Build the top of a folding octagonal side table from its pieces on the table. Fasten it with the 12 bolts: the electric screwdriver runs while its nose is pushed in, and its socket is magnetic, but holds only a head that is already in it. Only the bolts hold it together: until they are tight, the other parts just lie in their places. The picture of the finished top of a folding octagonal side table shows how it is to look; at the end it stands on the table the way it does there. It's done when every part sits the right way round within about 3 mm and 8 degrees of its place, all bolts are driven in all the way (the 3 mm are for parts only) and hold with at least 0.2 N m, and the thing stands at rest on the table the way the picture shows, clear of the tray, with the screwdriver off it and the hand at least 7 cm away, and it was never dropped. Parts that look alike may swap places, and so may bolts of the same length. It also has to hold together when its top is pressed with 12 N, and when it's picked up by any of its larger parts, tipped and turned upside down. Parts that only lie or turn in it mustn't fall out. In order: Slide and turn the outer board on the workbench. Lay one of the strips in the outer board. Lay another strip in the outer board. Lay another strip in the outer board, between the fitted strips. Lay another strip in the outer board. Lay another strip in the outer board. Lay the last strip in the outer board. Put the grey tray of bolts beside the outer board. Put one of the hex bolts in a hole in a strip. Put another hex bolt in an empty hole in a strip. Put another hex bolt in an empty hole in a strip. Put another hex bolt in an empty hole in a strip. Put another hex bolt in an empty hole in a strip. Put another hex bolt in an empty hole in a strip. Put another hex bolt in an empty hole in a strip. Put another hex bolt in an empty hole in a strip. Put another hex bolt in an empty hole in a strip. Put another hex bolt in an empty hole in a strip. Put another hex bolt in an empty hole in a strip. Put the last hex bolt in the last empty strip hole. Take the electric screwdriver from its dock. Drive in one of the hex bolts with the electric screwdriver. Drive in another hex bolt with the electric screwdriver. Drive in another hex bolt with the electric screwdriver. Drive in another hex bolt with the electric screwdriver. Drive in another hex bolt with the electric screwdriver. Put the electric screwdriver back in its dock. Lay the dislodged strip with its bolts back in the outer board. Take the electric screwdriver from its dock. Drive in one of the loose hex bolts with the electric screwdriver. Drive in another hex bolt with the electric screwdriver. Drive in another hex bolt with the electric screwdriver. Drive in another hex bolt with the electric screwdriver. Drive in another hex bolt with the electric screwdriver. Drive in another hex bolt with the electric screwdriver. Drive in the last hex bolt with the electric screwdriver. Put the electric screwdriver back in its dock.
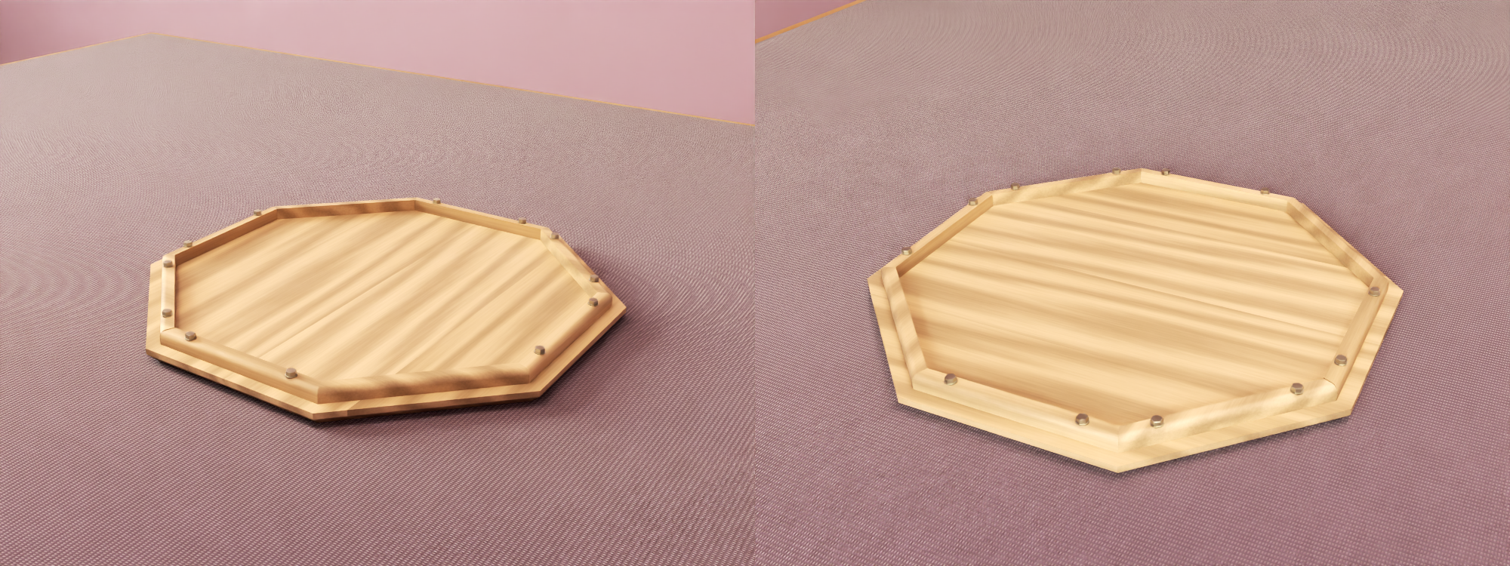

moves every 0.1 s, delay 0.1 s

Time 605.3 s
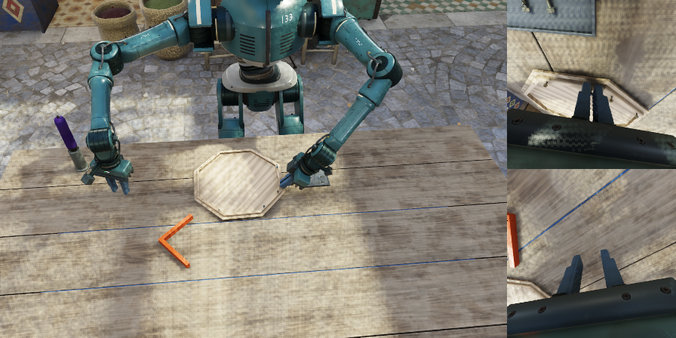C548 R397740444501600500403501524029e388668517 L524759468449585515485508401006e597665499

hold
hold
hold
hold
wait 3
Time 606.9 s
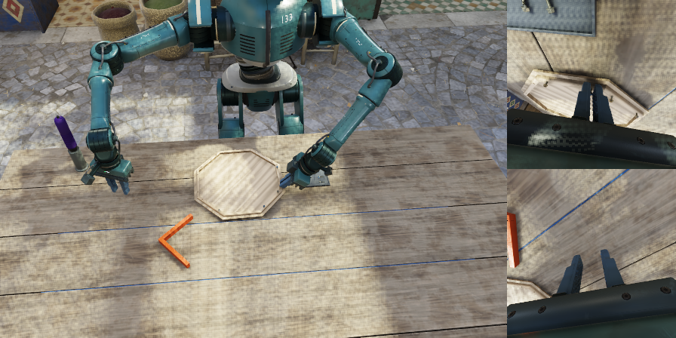C548 R397740444501600500403501524029e388668517 L524759468449585515485508401006e597665499

hold
hold
hold
hold
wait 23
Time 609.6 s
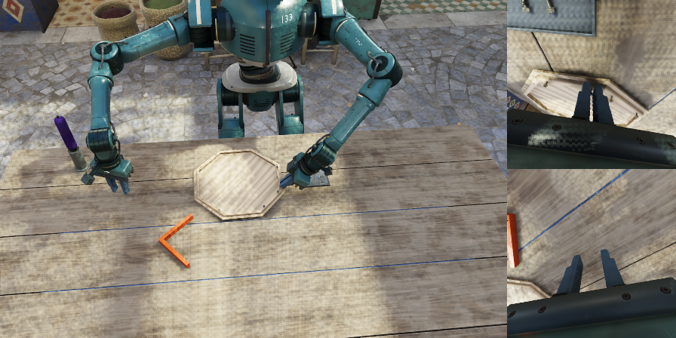C548 R397740444501600500403501524029e388668517 L524759468449585515485508401006e597665499

hold
hold
hold
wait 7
L500500500500500500514
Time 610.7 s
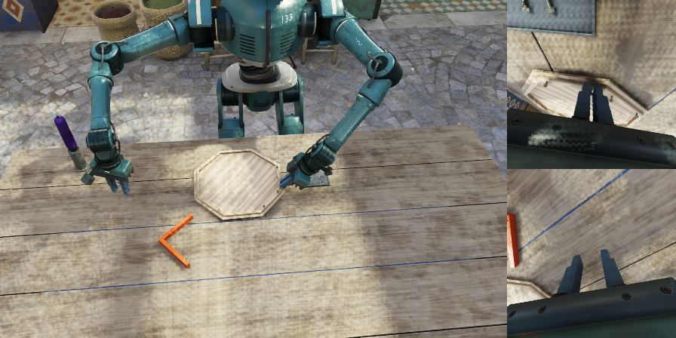C548 R397740444501600500403501524029e388668517 L524759468449585515485508401006e597665499

L500500500500500500507
hold
hold
R501500500500500500494 L500499500
